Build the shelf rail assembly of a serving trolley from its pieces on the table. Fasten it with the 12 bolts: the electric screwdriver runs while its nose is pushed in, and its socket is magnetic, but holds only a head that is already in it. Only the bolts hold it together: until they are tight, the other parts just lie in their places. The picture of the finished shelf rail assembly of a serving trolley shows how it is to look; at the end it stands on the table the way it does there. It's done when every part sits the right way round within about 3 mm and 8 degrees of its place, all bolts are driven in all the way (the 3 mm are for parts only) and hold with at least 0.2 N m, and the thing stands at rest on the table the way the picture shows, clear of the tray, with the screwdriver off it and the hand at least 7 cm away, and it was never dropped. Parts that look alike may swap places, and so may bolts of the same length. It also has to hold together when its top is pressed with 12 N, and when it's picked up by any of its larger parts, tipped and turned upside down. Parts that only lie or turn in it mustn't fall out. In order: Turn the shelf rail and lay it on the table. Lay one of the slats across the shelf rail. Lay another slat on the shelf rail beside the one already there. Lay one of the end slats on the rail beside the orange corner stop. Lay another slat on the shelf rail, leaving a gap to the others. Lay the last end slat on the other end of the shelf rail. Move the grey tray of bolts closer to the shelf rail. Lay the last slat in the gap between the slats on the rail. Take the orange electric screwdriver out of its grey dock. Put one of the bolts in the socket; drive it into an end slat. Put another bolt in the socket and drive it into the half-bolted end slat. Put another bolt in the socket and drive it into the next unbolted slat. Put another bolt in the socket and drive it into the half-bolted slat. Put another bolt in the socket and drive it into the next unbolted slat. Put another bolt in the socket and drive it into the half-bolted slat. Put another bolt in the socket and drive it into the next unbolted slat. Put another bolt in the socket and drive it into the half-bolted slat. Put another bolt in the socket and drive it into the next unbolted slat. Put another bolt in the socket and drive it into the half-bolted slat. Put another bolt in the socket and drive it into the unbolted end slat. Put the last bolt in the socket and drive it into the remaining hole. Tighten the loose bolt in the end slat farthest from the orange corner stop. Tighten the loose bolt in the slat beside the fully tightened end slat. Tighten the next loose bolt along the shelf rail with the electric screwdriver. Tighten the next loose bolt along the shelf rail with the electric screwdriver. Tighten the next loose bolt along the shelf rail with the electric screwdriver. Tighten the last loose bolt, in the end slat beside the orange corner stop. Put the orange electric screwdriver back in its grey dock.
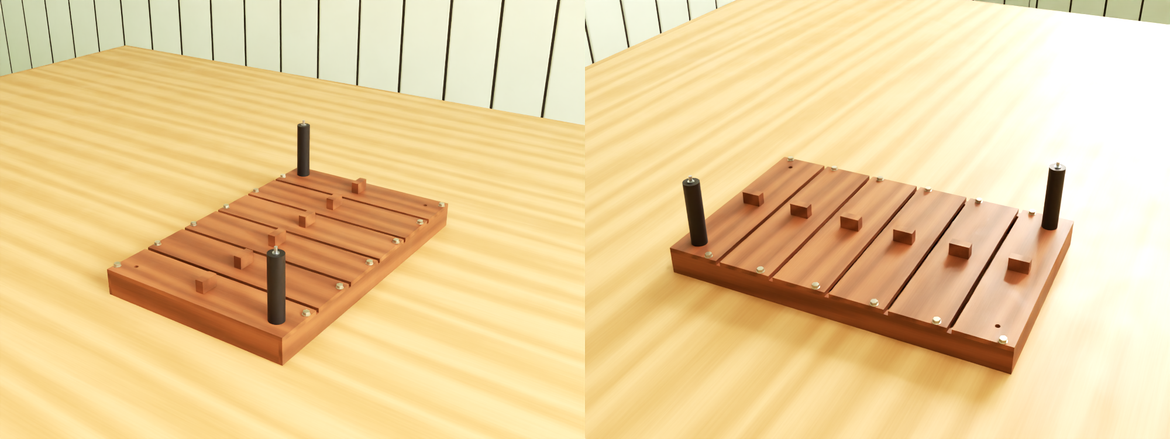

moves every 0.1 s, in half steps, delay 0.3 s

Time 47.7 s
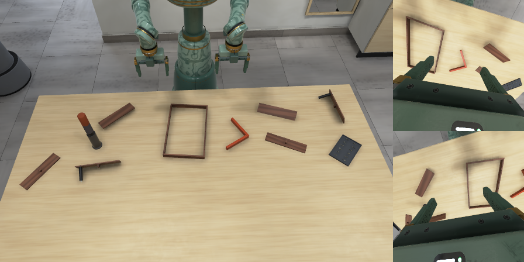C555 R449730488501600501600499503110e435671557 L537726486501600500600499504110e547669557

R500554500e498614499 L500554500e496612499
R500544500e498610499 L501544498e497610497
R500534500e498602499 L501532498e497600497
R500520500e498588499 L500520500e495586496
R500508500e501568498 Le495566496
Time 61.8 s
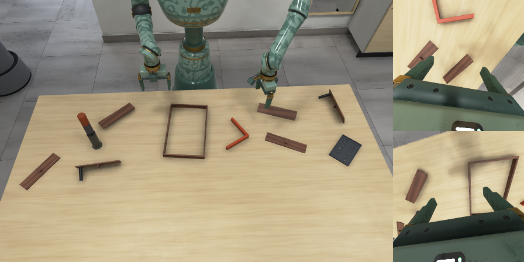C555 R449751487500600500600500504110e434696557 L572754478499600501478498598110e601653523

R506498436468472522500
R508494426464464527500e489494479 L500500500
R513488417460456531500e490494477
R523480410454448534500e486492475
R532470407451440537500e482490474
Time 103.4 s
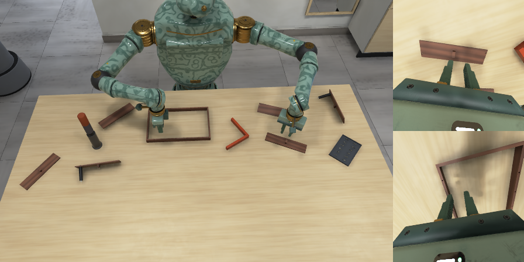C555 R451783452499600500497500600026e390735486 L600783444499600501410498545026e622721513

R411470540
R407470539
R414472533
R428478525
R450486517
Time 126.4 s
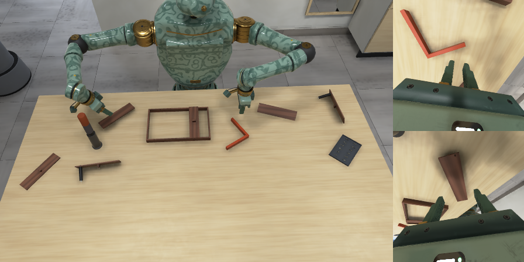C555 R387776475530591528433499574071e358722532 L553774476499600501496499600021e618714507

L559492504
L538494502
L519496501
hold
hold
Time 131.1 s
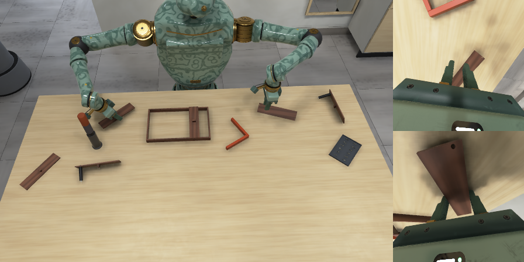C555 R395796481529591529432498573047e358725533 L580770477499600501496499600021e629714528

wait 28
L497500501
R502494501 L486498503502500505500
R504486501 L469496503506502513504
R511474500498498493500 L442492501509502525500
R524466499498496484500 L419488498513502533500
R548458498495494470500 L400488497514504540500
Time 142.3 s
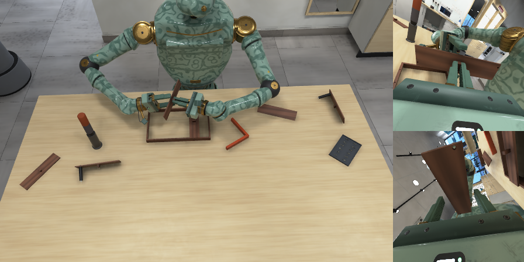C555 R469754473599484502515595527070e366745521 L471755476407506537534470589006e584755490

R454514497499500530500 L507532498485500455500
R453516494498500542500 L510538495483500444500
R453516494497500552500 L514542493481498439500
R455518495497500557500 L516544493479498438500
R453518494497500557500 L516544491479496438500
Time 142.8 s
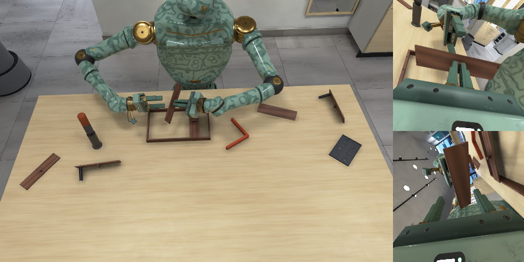C555 R458758472600501503498596527070e362738526 L472761475413534535525470592006e585744486

R451518494496498559500 L516542491479496438500
R447518492497498561500 L518538492479496438500
R445518491497500563500 L518534492479496440500
R445516491497500561500 L516532491480496443500
R446516494497500561500 L516528493480496447500e405432506
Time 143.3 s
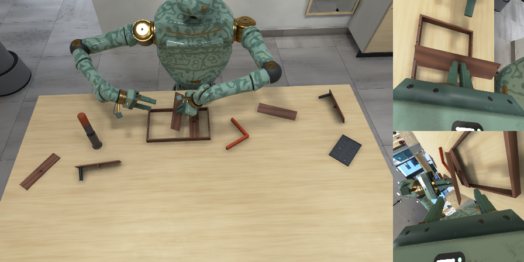C555 R446763470586551502450583524070e359727530 L475773473445580523508478597006e576718478

R444514495497500563500 L517526496481496450500
R443512497497500563500 L516520498484498459500
R442512494497500561500 L512514498489498472500
R443508492499498558500 L505506498495500485500
R448508497499498551500 L502502501498500493500
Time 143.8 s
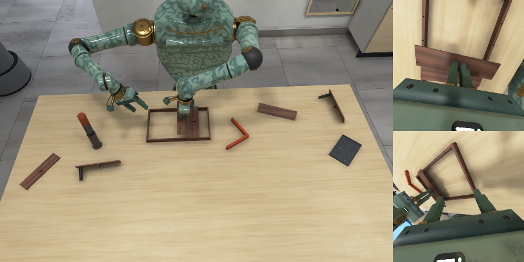C555 R431767468546589500414545523070e359723527 L480781471490599505497495600006e553699478

R461506500499500540500
R476504501500498528500 L499498502
R487502501502498516500
hold
hold
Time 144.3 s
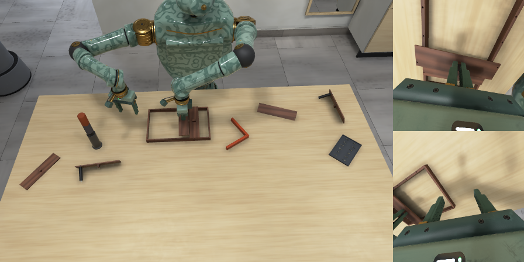C555 R417770467504600498403504524070e362722519 L481783471500600501496499600006e545696480

hold
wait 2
R502500501499500502500
hold
hold
R499498502
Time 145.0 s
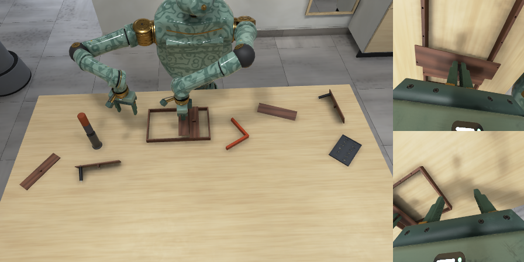C555 R416770466499600499403499523070e363722518 L481783471500600501496499600006e545696480

L499504502
L499508502
L499514502
L500520500
L500522500
L499520502499500502500
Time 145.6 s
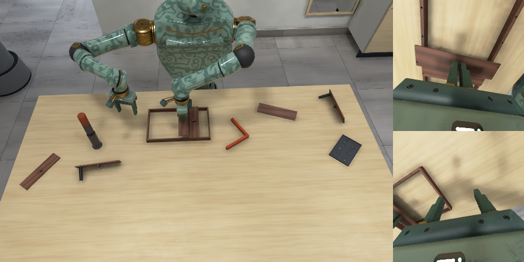C555 R416770467498600499403498523070e363722517 L480784471500600501496499600006e545697480

L499516502
L500510500
L500506500
L502504501
hold
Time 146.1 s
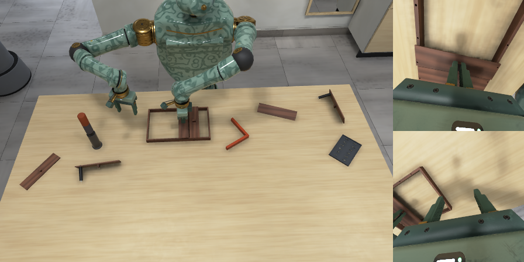C555 R416770467498600499403498523070e363722517 L480789471499600501496499600006e544700479

L501502503
hold
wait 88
L501502503500500500515
hold
hold
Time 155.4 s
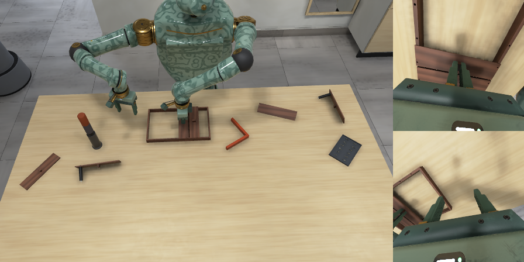C555 R416770467498600499403498523070e363722517 L480790471499600501496499600006e544701479

hold
L500496500
L500492500
L500482500
L502472501
L502466501
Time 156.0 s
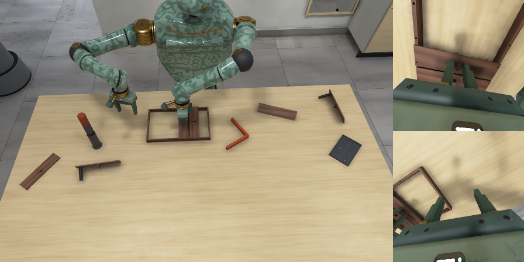C555 R416770467498600499403498523070e363722517 L480790471499600501496499600021e544701479

L500462500
L500466500
L500474500
L500484500
L500492500
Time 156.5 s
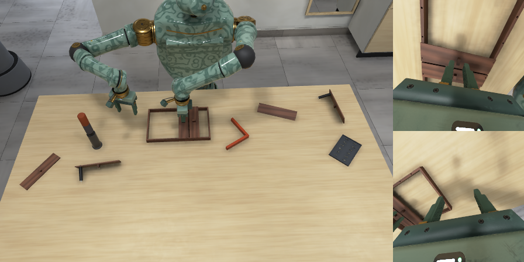C555 R416770467498600499403498523070e363722517 L480783471499600501496499600021e545696480

hold
hold
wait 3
B500499505
B498497518
B497494536
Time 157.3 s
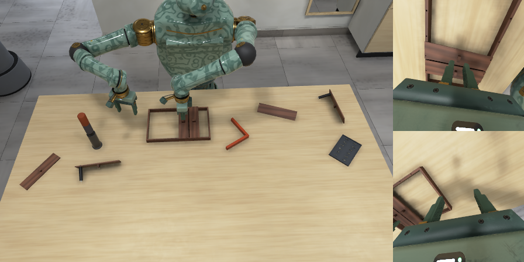C555 R416770467498600499403498523070e363722517 L480779470499600501496499600021e546694480

L501498503 B496491551
B495489559
B495489560
B496490552
B497493538
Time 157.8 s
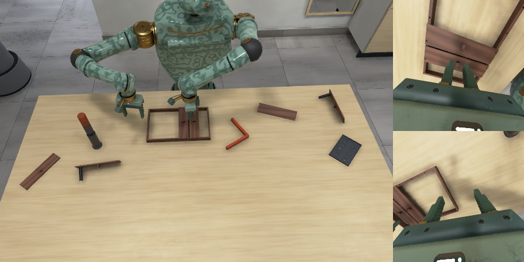C555 R427770459498600499401498512070e367722506 L490779471499600501484499599021e553694487

B498496520
hold
hold
hold
hold
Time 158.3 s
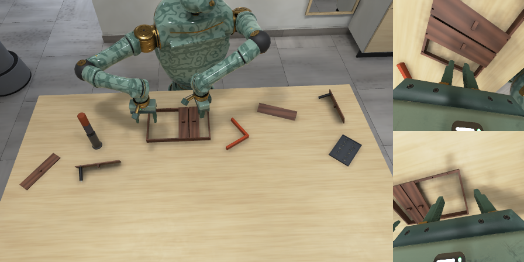C555 R440770453498600498400498498070e376722488 L502779473499600501471499596021e562694499

hold
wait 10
R497500497499504502500
R490500487502512505500
R481502473503524508460
R470502456505538515460
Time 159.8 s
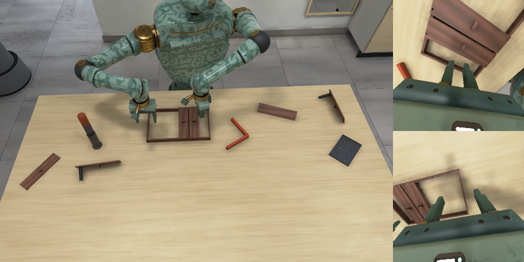C555 R440770453498600498400498498070e376722489 L501779473499600501471499596021e562694499

R457504440505552521468
R447504423504564527500
R441506416502570533500
R442506417499574536500e553476454
R442506417493574538500e560462453
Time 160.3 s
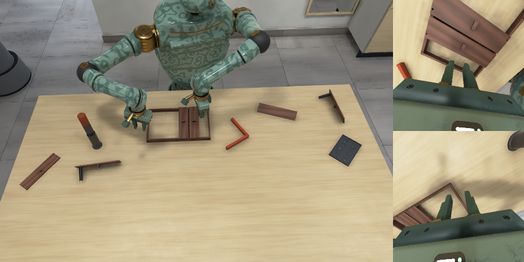C555 R432771441486599505406485531026e380722484 L501779473499600501471499596021e562694499

R439502414488570541500e572456449
R441502414488566541500e584466449
R449502422485556537500
R461502440486542531500
R473500459489528522500
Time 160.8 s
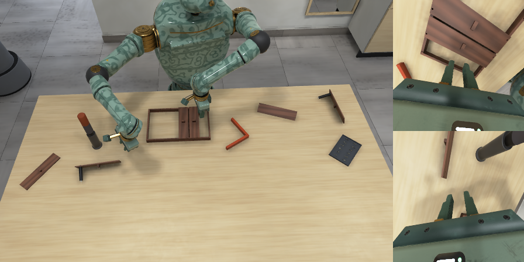C555 R414773419463591520453463580026e394715472 L501779473499600501471499596021e562694499

R485500477493518512500
R494500489
R499500497499500504500
hold
hold
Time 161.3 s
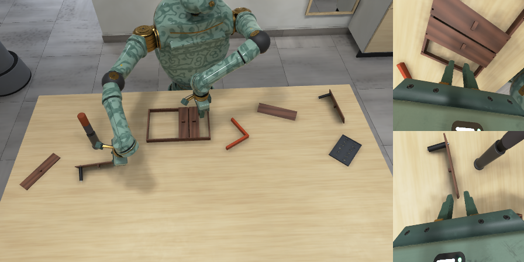C555 R406774407453584527488464592026e412715463 L501779473499600501471499596021e562694499

R499498502
hold
hold
hold
hold
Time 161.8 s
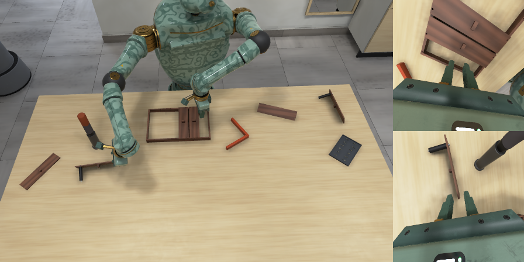C555 R406774407452583526487464592026e413716463 L501779473499600501471499596021e562694499

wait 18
R498502499
R496508499
R493520502
R487532506
R481538510
R477540510498498499500
R477534508
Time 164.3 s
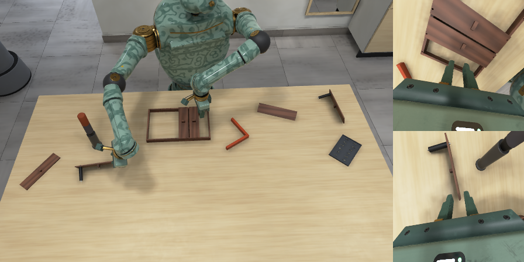C555 R405777407452583526487464592026e413717463 L501779473499600501471499596021e562694499

R482530508
R486524507
R491520507
R493514506
R496510505
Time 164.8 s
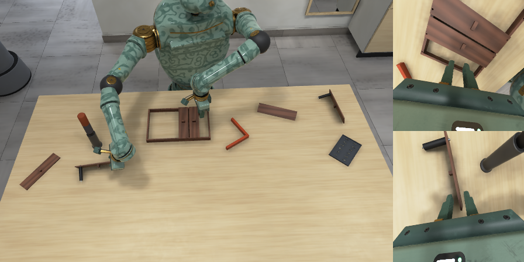C555 R400786409452584525486464592026e408722465 L501779473499600501471499596021e562694499

R497504503
hold
hold
R502498501500500500474
hold
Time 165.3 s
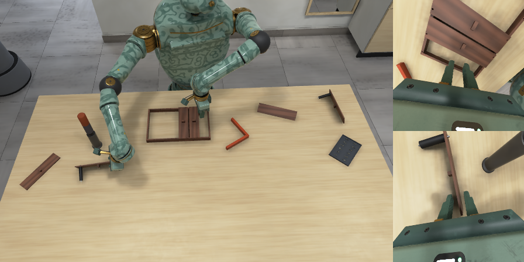C555 R398790410452584525486464592026e407724465 L501779473499600501471499596021e562694499

hold
hold
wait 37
R499494502 L502498501497506501500
R499488502 L504494501495516502504
R505472504503496497500 L507488503490534503500
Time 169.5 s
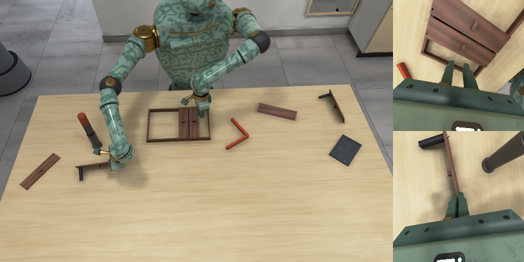C555 R399789410452584525486464592004e407724465 L501779473499600501471499596021e562694499

R513458510507492492500 L510484502486552503500
R527444519512486485500 L513480501481564503500
R539434526517482479500 L513476499478570502500
R551428533522474472500 L513474499477572499500
R560426539524468466500 L514474501475574497500
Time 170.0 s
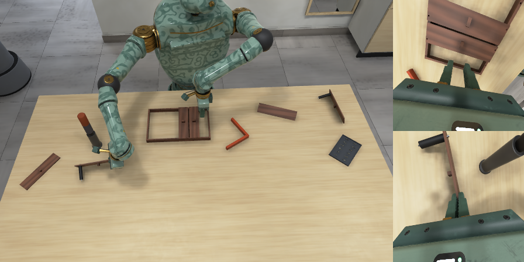C555 R400784411453585526483463591004e405721466 L503777473496600495494505600025e566692500

R565426543525466465500 L514476501474572494500
R569426542524466460500 L514476501473572492500
R572438546523462458500 L514476501470572488500
R577452550521458452500 L513474501467574487500e521466528
R585470553518456449500 L513472501465572484500
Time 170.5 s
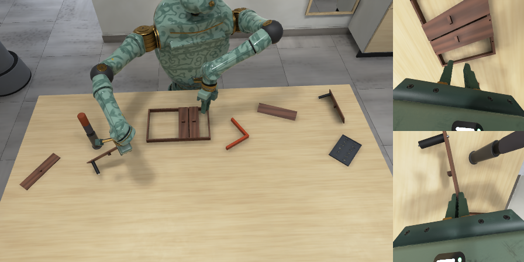C555 R414767419469590532451456575004e401709469 L508772472488597478557525579025e575686505

R591484553515456446500 L514474503467568480500
R594494556512454442500 L516476502466566478500
R595498559509452439500 L517474500466564478500
R596500562503452437500 L514476501466558476500
R597498564500454435500 L513478501468550479500
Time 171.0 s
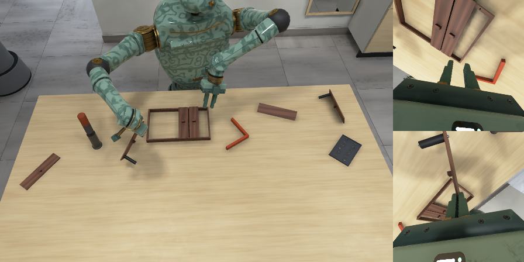C555 R436757432494591540412476542004e398706471 L513765471480589460594529517025e581678512

R597498564496454434500 L508484501476536484500
R596500562492456432500 L506490502487522490500
R594506556488460433500 L504494501494510493500
R591512553485462434500
R588522550482466437500 L500500500500500500500
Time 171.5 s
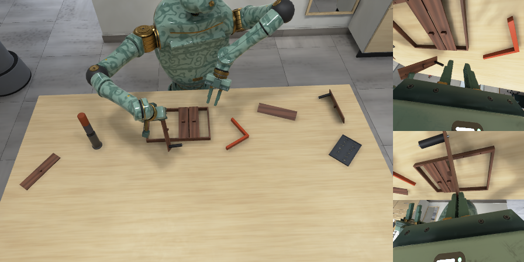C555 R463756448525585546404529499004e394716472 L517759470473580447593508464025e585672519

R582532548480470441500 L500500500
R574534546479474444500
R565530543479478449500
R550522531483484461500
R534514518488490476500
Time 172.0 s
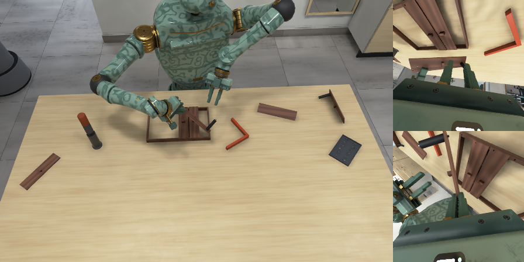C555 R487760462553570548441571462004e394730473 L517759469472580446591504459025e585671520

R518506509494496487500
hold
hold
R500500500
hold
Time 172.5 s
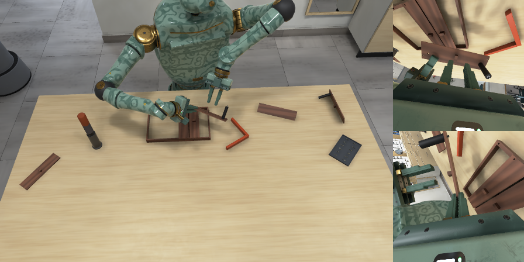C555 R498765469566559547469578446004e396739474 L517759469472580446591504459025e585671520

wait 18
L496504500
L493508497
L490514494
L488520491499500502500
L487524489497502501500
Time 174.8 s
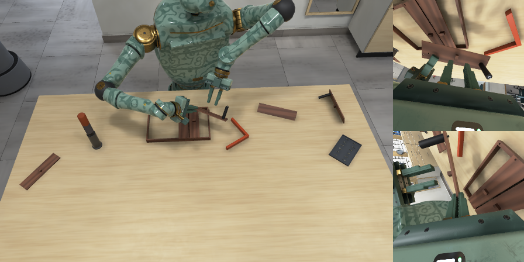C555 R498765469566558547469578446004e396739474 L517759469472580446591504459025e585672519

L488524487
L490520487
L493514491
L496508494
L497504497
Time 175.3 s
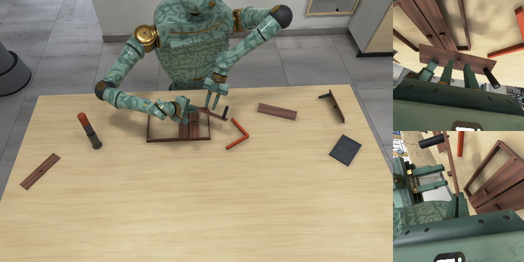C555 R498765469566558547469578446004e396739474 L514764466471579446591504459025e583677514

hold
hold
L500498500500500500474
hold
hold
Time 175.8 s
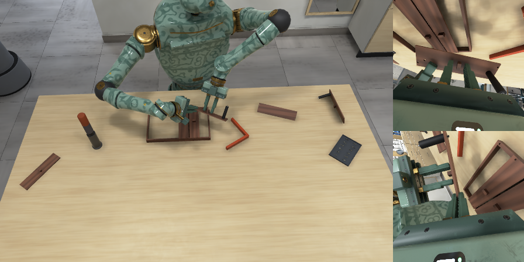C555 R498765469566558547469578446004e396739474 L513767465471579446591504459025e581679512

hold
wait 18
R499498502498500499523
hold
hold
R500500500
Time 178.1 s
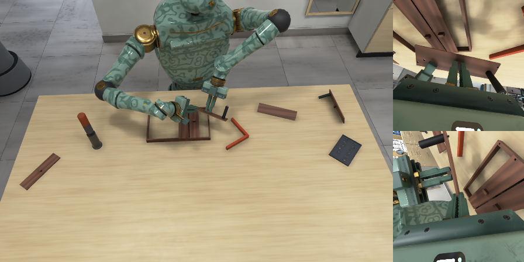C555 R498765469566558547469578446004e396739474 L513767464472579446591504459007e581679512

hold
R497496497
R492490493
R485484488
R476480484
R461480480495500507500 L499500502501498503500
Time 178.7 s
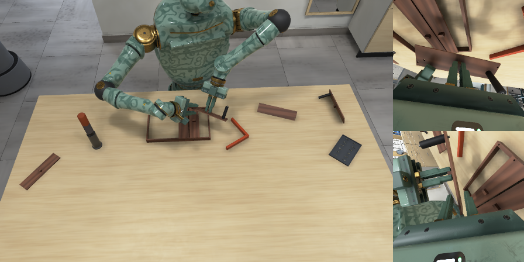C555 R497764468566558547469578446027e395739474 L513767464471579446591504459007e581679512

R446484479490500513500 L499502502505492504500
R429498478482500525500 L499508504513478510500
R412512478473500537500 L496512505525464514500
R395522478467500545500 L494518504533450520500e486514486
R385528476463498550500e460452530 L494522504539438522500
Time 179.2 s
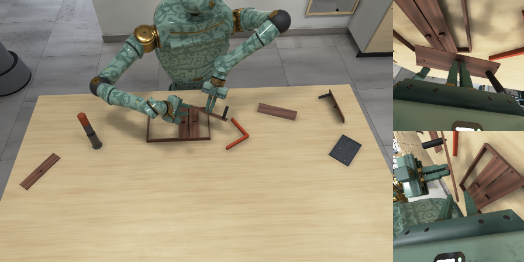C555 R487761463562565544464573442027e391734476 L513767465472580447593508463007e582679511

R380528476462498552500 L491522505539432522500
R381522479462500552500 L493520506539428520500
R391520481464500548500 L493520506538426517500
R408514483469498541500 L494518504535426514500
R433508489477500530500 L493520506533424509500
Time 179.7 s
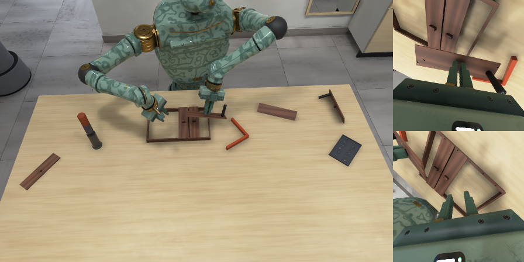C555 R459767457528594518442532425027e381723483 L511773467481591462594528520007e579684507

R459504495486500520500 L493520508532424506500
R481502499 L493522508531420504500
L494520509530416499500
L493518508526424495500
L493514506519438495500
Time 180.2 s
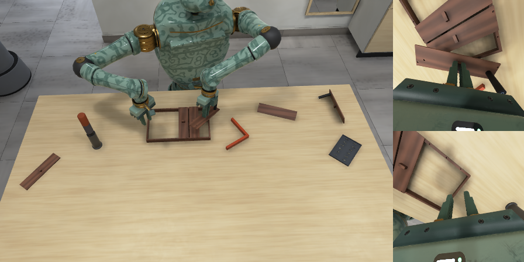C555 R440771454501600498437499422027e375719489 L508779470491598484552518583007e573692502

L497510503512456496500
L499506504508472497500
hold
L500498500500498500500
hold
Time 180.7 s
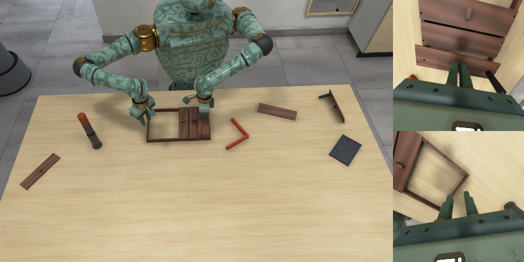C555 R440771454501600498437499422027e375719490 L505783472499600500498500600007e566698498

hold
L499498502500500500500
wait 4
L502500501
L504504500
L504508500
L504514500
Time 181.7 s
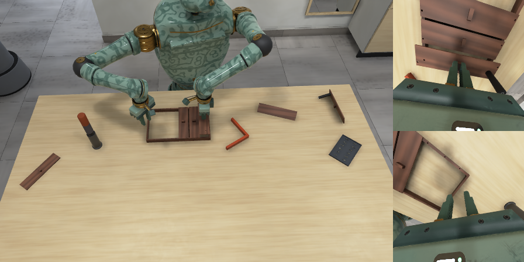C555 R440771454501600498437499422027e375719489 L505783472500600501495499600007e565698498

L504518500
L506520500502502501500
L506518500
L504514501500500500500
L499510502
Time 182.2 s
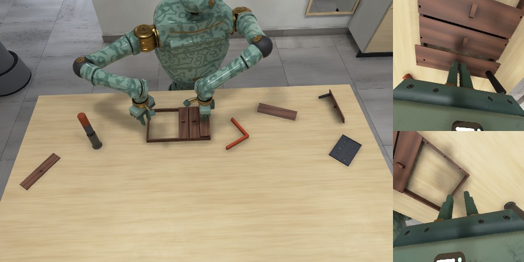C555 R440771454501600498437499422027e375719489 L506786472500600501495499600007e566700498

L497506501
L497504501
L499502502
hold
hold
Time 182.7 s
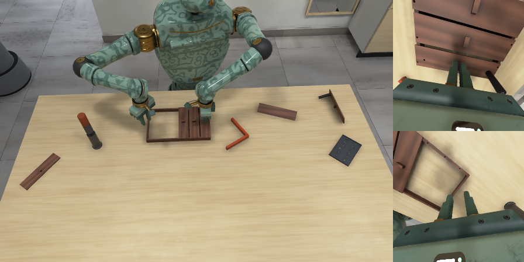C555 R440771454501600498437499422027e375719489 L507789471500600502496498600007e566702497

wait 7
L499498502
L499494502
hold
L499494502
L499500502
L497504501
